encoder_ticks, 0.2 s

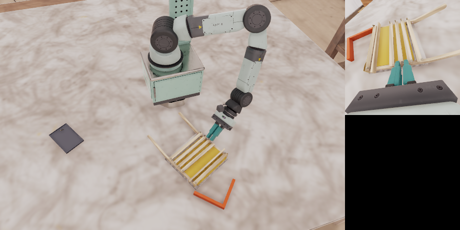R joints -69 69 -27 117 -41 30 -22, 342 80 44, 33 -71 -63, -90 -43 0, 10. Camera 901 -280 1010, -59 19 -78, 30 95 0
1261,2835,1742,3377,1587,2387,1802,10

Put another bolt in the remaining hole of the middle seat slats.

1260,2833,1743,3378,1587,2388,1802,11
